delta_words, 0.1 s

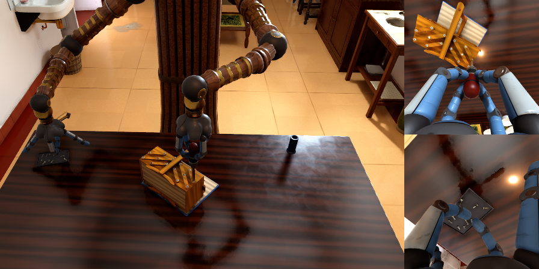R -688 1171 1204, 0 100 0, 18 0 -98, 10, tips 0 -15 163, 144 0 159, 0 15 163, -145 0 159. L -17 886 910, -1 100 1, 83 1 56, 28, tips 0 23 178, 23 -1 177, 0 -24 178, -25 0 178. Base. Camera 1982, 1 66 75, 100 -2 0

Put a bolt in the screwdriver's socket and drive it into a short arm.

R right 0 open 1t500500500i502500498m500500500r498500498 L down 2 close 15t496475484i466500477m498543468r542497470 B500500500
